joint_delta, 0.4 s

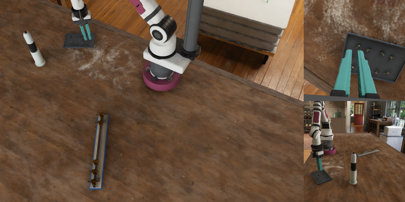R joints 92 44 97 -11 48 36, -12 -413 800, 2 6 -100, 62 -79 -3, 10. Camera 763 382 1848, -48 -27 -84, -49 87 -1

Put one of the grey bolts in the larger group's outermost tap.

R498504504462481560501
